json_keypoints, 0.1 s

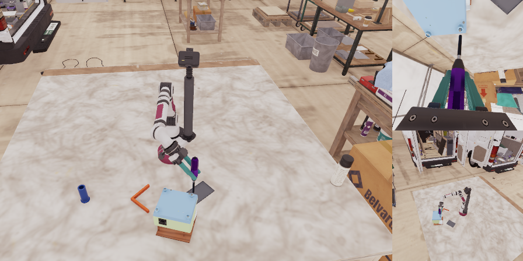R 313 397 350, -13 72 -68, -98 -17 0, 30. Camera 1042 869 1292, -65 -43 -63, -57 82 3
{"arm": {"points": [328.5, 310.4, 432.1, 338.1, 400.9, 350.1, 288.8, 392.2, 349.9]}}

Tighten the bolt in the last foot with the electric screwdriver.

{"arm": {"points": [336.7, 298.6, 430.1, 331.5, 386.6, 348.0, 311.8, 383.1, 348.0]}}
